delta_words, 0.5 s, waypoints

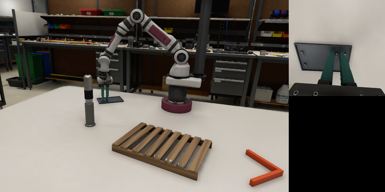R -218 409 1171, -4 99 11, -95 0 -32, 12. Camera 428, 1 31 95, 100 -3 0

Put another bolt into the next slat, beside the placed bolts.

R right 1 down 2 close 3
